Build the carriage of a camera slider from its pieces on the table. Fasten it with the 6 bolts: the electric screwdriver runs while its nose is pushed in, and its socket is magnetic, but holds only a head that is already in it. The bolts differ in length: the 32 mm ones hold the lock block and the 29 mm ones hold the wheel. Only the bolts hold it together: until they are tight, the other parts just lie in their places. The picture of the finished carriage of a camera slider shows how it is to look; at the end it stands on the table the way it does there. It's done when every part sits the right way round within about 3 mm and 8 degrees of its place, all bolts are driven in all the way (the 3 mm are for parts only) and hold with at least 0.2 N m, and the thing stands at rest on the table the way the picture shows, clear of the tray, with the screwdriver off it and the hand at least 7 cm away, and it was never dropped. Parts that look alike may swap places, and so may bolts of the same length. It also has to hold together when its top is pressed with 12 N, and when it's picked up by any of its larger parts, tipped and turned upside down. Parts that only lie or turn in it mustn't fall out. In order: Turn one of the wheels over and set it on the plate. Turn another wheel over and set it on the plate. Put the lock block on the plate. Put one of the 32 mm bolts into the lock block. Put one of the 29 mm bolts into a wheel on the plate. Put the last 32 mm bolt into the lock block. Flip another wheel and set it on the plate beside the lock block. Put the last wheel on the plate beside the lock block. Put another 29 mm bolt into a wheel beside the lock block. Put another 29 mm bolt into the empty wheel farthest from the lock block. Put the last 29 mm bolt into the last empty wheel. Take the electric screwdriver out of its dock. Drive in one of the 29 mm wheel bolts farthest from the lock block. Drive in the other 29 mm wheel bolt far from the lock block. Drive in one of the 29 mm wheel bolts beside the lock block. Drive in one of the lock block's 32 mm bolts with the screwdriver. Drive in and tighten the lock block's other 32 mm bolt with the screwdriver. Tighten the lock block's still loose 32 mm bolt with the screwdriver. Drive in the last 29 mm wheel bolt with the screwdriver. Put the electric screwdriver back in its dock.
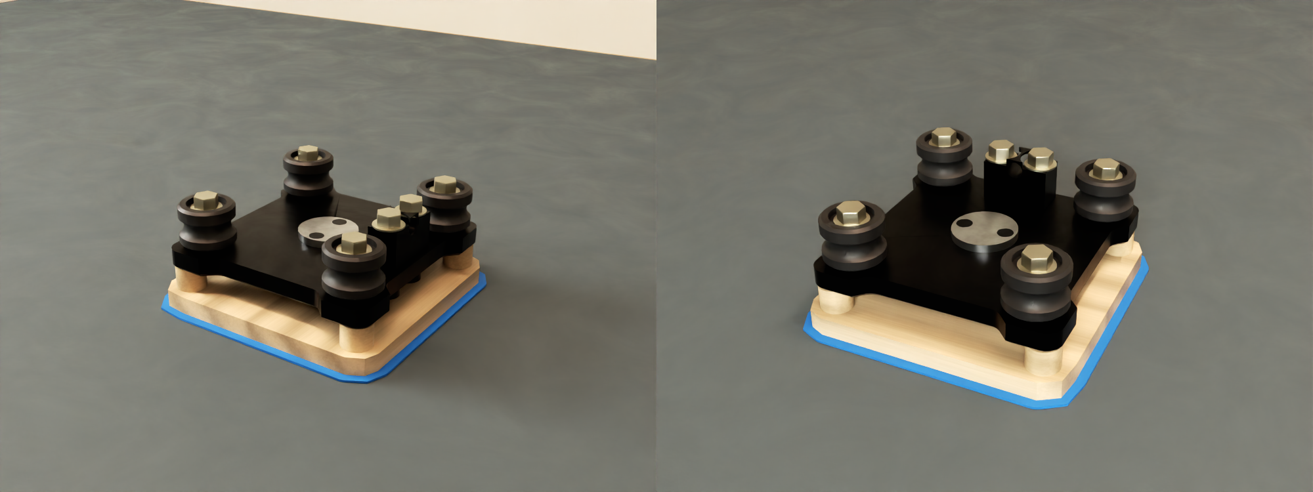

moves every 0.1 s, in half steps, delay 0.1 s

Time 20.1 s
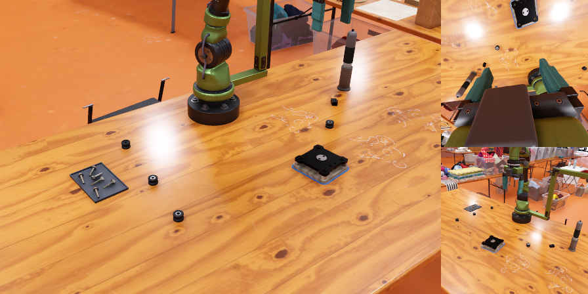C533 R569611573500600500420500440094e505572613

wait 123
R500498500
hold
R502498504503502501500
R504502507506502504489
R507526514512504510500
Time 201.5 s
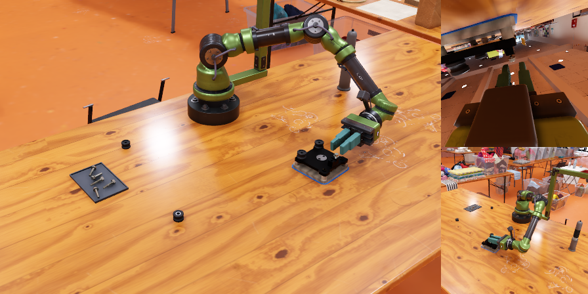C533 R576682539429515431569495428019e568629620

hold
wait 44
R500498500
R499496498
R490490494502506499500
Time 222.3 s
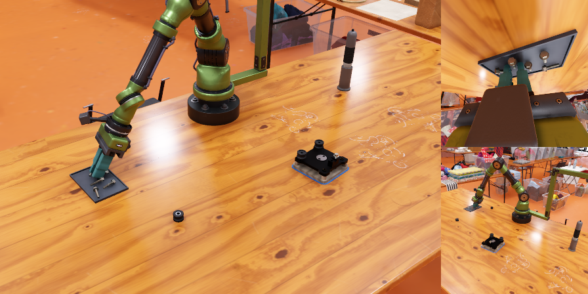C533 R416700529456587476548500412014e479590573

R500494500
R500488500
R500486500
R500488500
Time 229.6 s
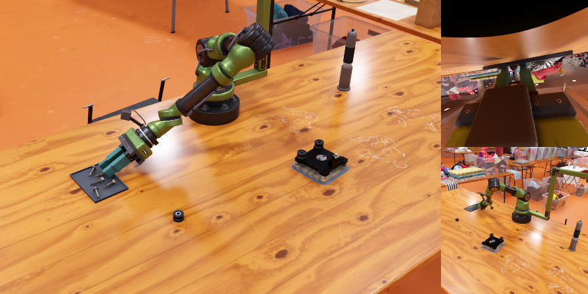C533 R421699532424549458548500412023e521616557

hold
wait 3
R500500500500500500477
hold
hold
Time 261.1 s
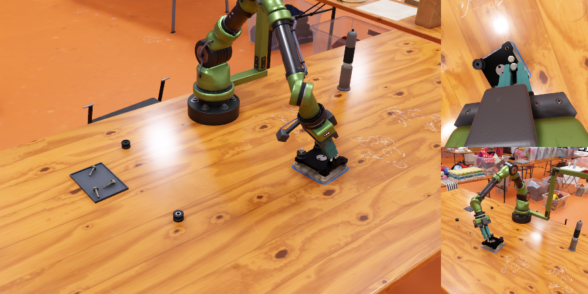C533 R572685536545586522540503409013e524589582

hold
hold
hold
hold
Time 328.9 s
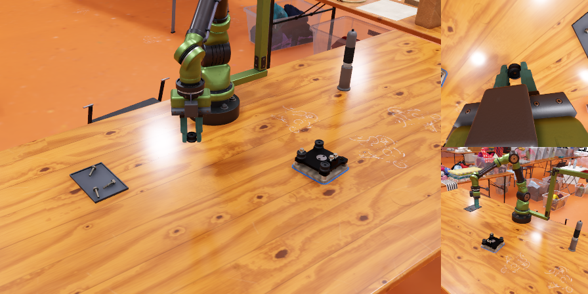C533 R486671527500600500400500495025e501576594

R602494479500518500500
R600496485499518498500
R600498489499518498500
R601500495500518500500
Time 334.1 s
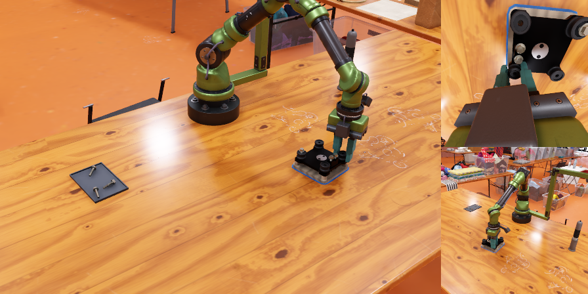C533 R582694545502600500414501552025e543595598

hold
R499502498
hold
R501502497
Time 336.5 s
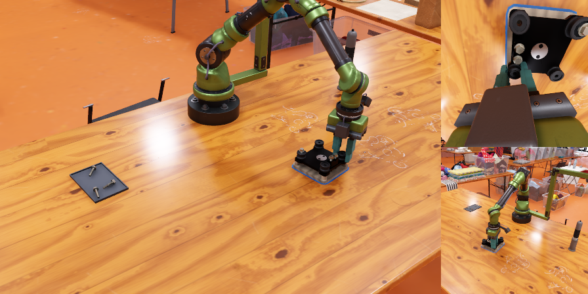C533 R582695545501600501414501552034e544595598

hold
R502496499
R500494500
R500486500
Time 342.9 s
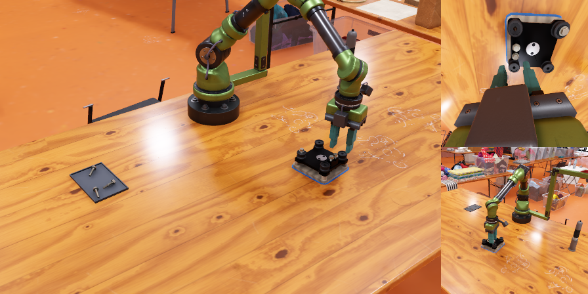C533 R576683540504600504421501561034e538590597

R442478458510532493500
R439480455509534491500
R439482455509534491495
R435484457509534491500
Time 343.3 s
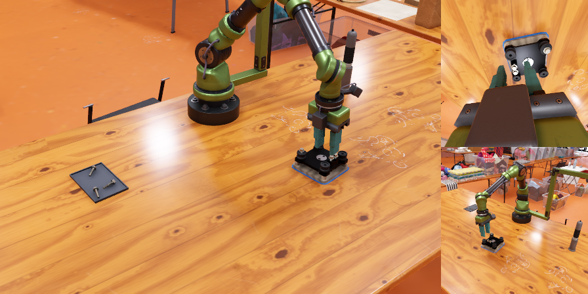C533 R563679530512599509439501579037e532589592

R434486459506534490500
R434490464505534488500
R434490464505532488500
R433490465505532488500
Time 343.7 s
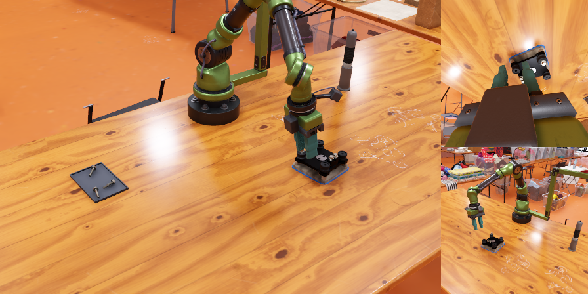C533 R548676522523597508461501592032e525587587

R430492468505534488500
R429494471503534489500
R429492471503534487503
R428494474503534487500
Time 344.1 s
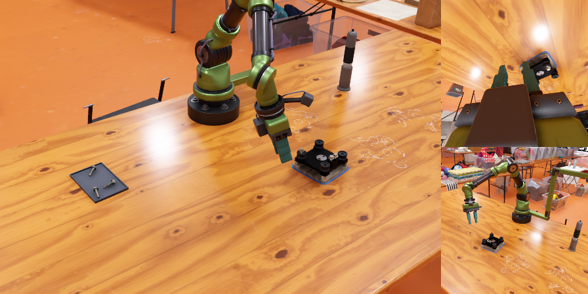C533 R532675515534594504487501599032e518586583

R426498475501534488500
R424498478499534489500
R422498484498534487494
R423500486498534487500
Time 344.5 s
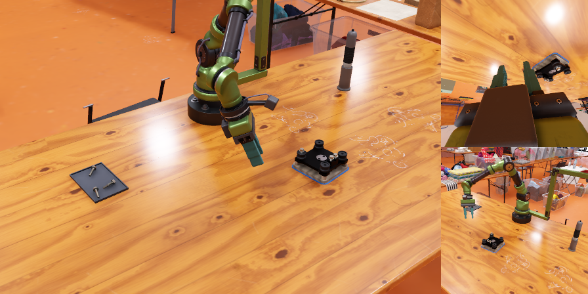C533 R517674511542591495510501599035e511585581

R420500485498534487500
R419500487497534486500
R419500492495536487500
R419500494495536489500e477500494
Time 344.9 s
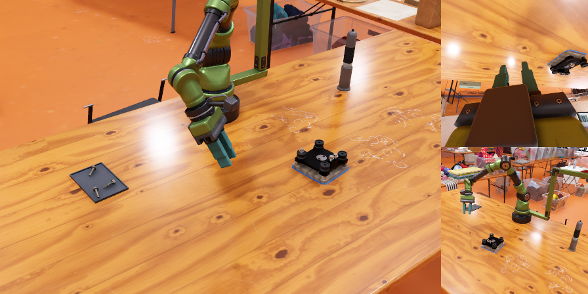C533 R500674509548586481536501593029e504585579

R418502497495534489500
R418504502494534488500
R419506503492536488500
R420506505493536490503
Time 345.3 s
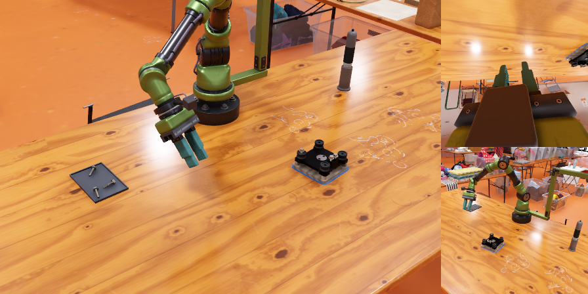C533 R481675509548580463560501580029e497585577

R419508508491534491500
R418510511491534491500
R417510513491536491496
R417510518489536492500
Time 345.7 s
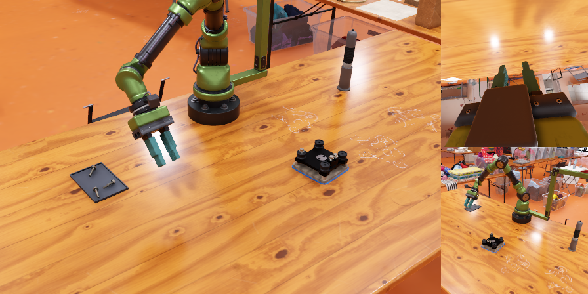C533 R461677511540573444581501558032e490586576

R419512521488534495500
R421512525488534495500
R422512528488534495500
R422514531488536495500
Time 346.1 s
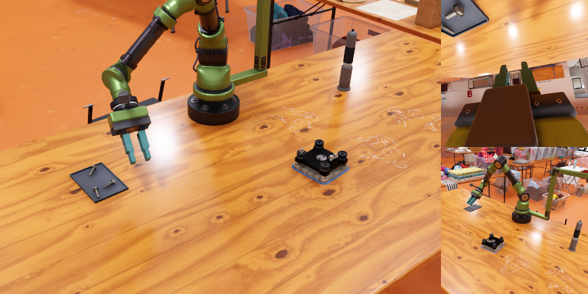C533 R443680517526565429594501535027e483588574

R422516531487536496500
R423518535487534497500
R428522539488534499500
R430524543488536499500e465526484
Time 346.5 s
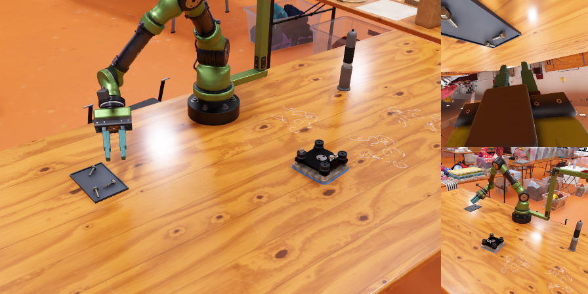C533 R428684524510559419599501512027e474591572

R429526545487536500500e468538472
R436528542487532500500e475550459
R447530536489526501500e481560454
R463532524494518501500e489560456
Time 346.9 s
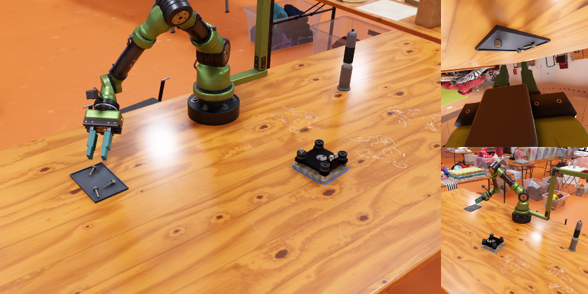C533 R413691534488550414599501487027e468602564

R480530513497510499500e493548468
R493522504498504501500
R498512501
hold
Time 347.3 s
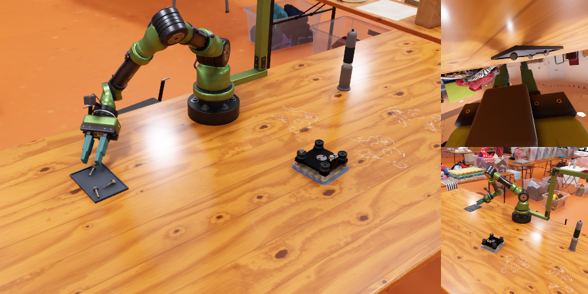C533 R412695535485549414599501484027e466609560

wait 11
R500500500500500500496
R502504499501500497500
R504506498503500496500
R504508498502500499506
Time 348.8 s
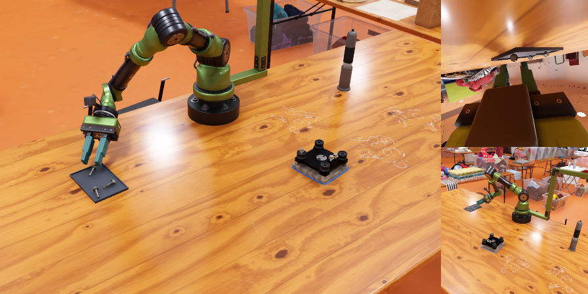C533 R412695535486550414599500484027e467609560

R502506499
R500508500
R500510500
R500512500
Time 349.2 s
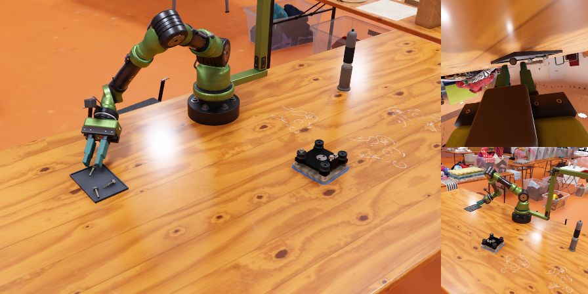C533 R412697535486550415599500484023e466610559

R500512500
R500510500
R500510500
R500500500500500500500
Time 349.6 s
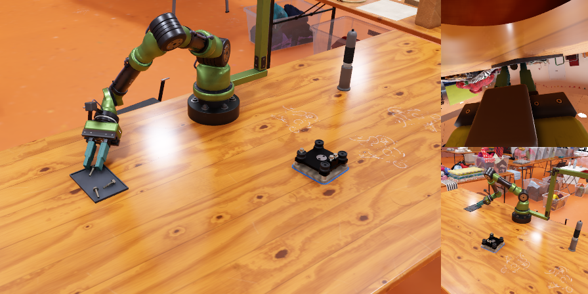C533 R412699535486550414599500484023e465612559

hold
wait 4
R500500500500500500477
hold
hold
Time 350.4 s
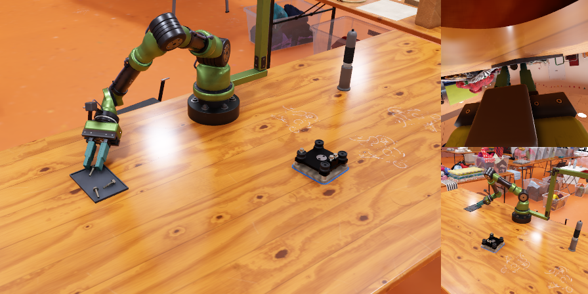C533 R412699535486550414599500484023e465611559

hold
hold
hold
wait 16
R500498500e508506494
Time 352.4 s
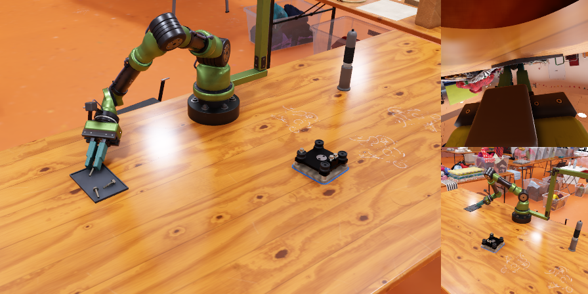C533 R412699535486550414599500484013e465611559

R504488498502500499500
R508478494
R522470482506498499500
R541466470513496498500e575462502
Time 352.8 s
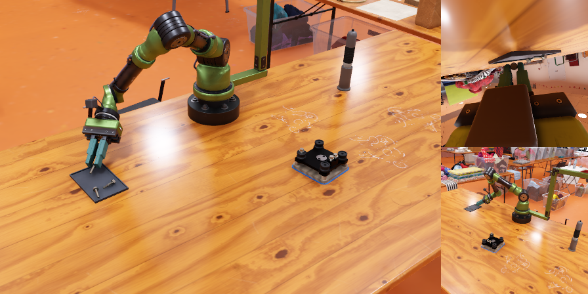C533 R415695533487552416599500484013e471608559

R560464458519494497500
R574466451523494497500
R582470449523494497500
R584474453523492497500
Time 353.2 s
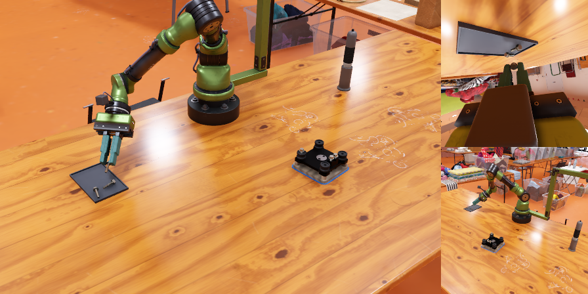C533 R433687522492567426599500490013e494598562

R587478455526492498500e596476534
R589480459526494498500
R592480464524494499500
R595480467523492497500e574494539
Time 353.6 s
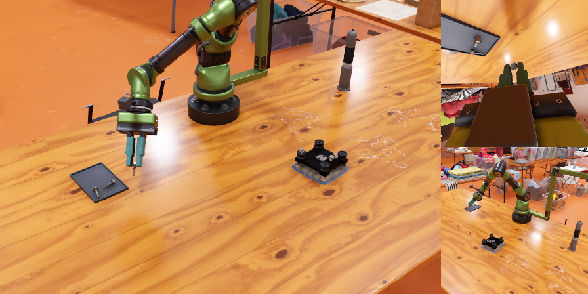C533 R453682513497580440600500495013e514594570

R598484472523492497500
R600488476526494498500
R601488478526494498500
R602488484524494499500
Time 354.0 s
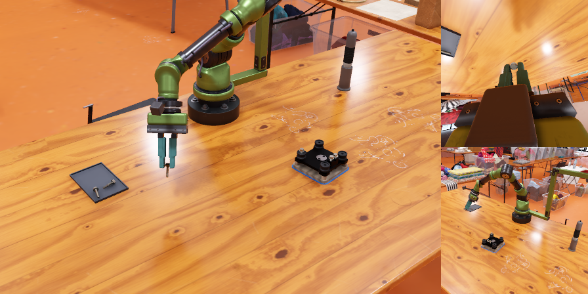C533 R475679508500590456600500501013e528595578

R600490489525494501500
R602492493525492501500
R602494497525492501500
R604494501525494501500
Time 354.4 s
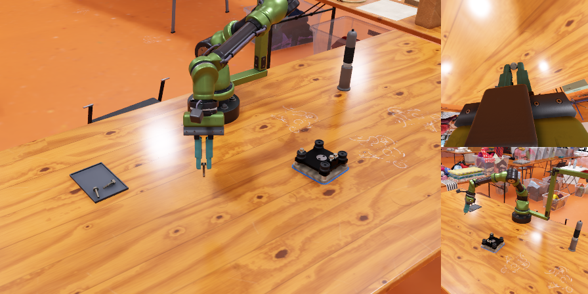C533 R497677507501597474600501506013e539600583

R604496505525494501500
R604496510525492501500
R604498514525492501500
R603500517525494501500e523524506
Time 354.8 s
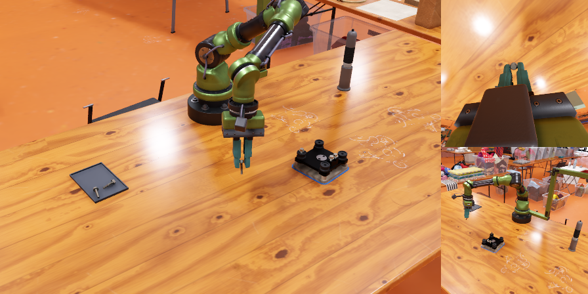C533 R518676509501600490599500511013e545604585

R601502522524494503500
R600502529524492503500
R600504534524492503500
R595506537526492502500
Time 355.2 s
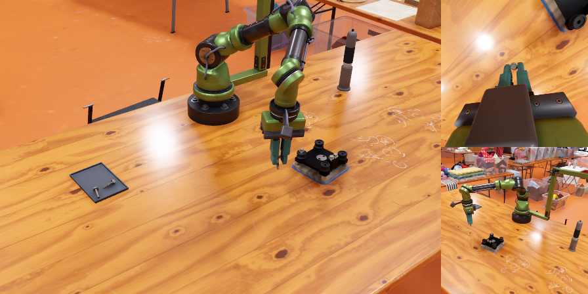C533 R540676515498600509599501516013e549609586

R593508540526494502500
R593510545524494503500
R586514546522494504500
R576518542520494503500
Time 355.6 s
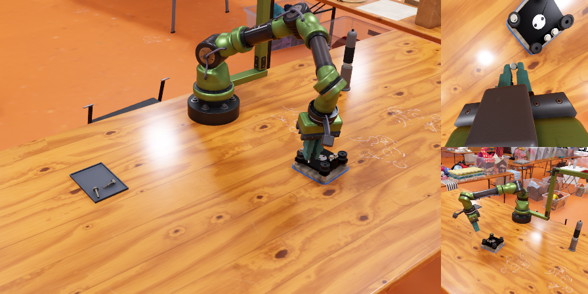C533 R560679525493596527598501522013e552614585

R557520532514496502500
R532518519510496502500
R516514510
R505508502
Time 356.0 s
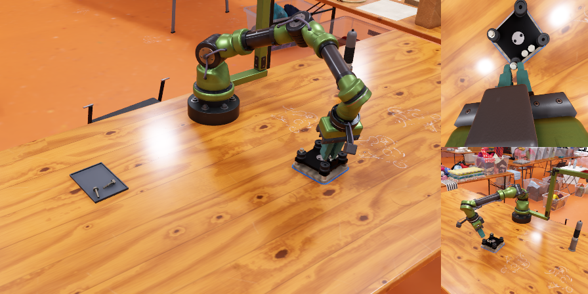C533 R569683530491593534597500524013e553618584

hold
R500502500
hold
R500500500
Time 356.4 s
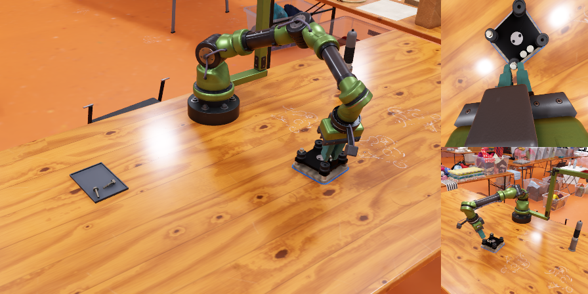C533 R569683530491594534597500524013e554618584

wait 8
R498504501
R496508500
R497508499
R499506498
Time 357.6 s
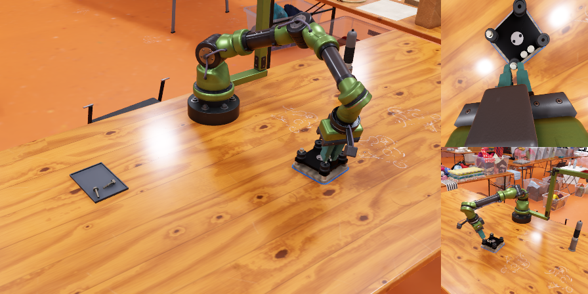C533 R568684530491594534597500524013e554619584

R500506500
R500508500
R500506500
R500506500
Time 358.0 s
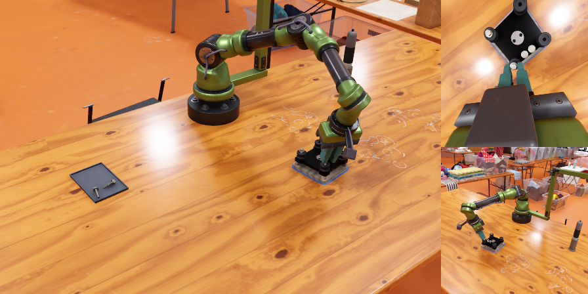C533 R568686529491594534597500524013e554619584

R500506500
R500506500
R500508500
R500508500
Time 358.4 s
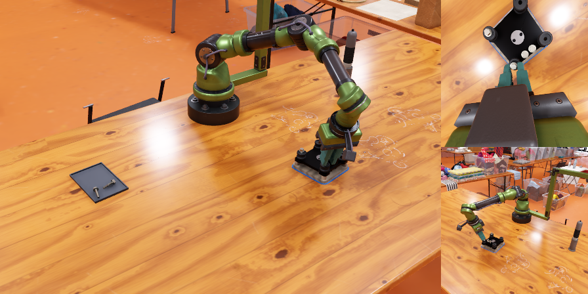C533 R568687529491594534597500524013e554620584

R500508500
R500508500
R500508500
R500506500
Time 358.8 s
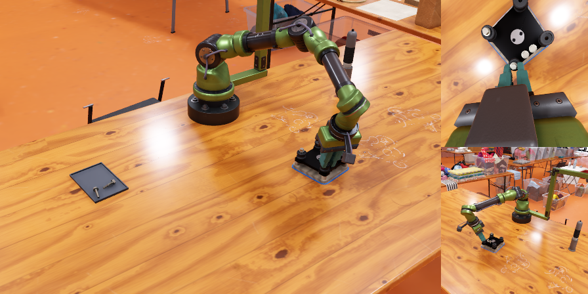C533 R568689529491594534597500524013e555621584

R500504500
hold
hold
hold
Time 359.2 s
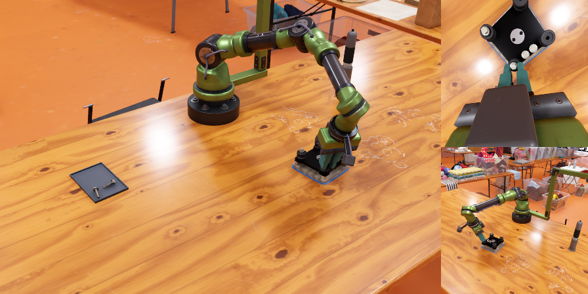C533 R568690529491594534597500524013e555621584

Re490486494
R500500500500500500514
R500498500500500500507
hold
